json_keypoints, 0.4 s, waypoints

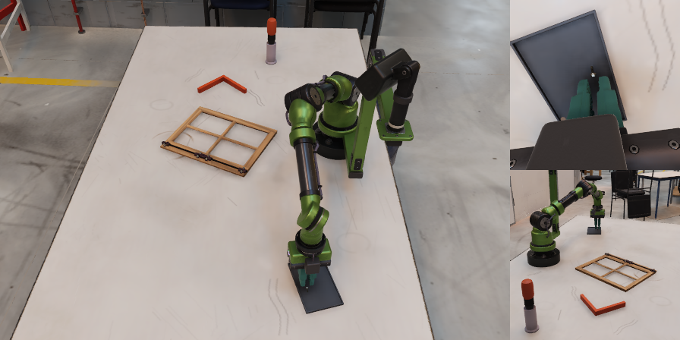R 121 554 30, 0 5 -100, 99 16 0, 11. Camera 219 1229 1043, 3 -72 -69, -100 -4 -1
{"arm": {"points": [121.9, 548.8, 149.9, 106.1, 551.9, 30.0, 136.8, 556.8, 30.1]}}

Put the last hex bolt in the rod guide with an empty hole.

{"arm": {"points": [121.7, 547.8, 136.9, 105.9, 551.7, 17.0, 136.5, 556.9, 17.2]}}
